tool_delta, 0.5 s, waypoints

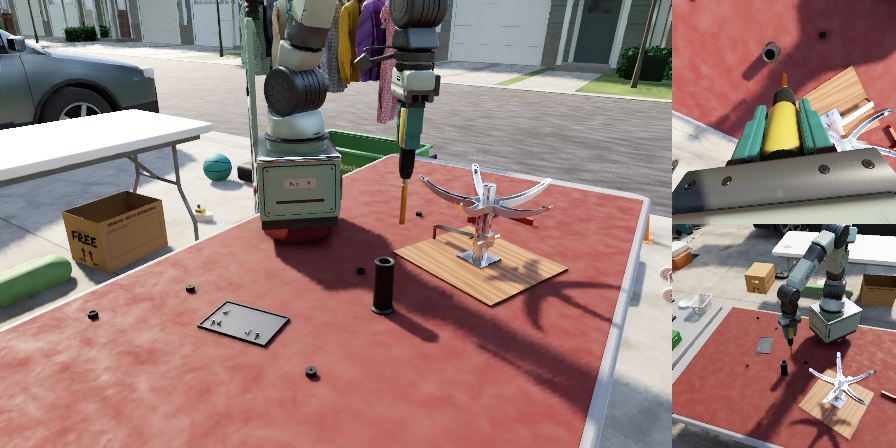R 133 205 868, 0 100 0, -17 0 99, 34. Camera 548, 0 40 92, 100 -1 0

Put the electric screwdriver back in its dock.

R542472566501500496466
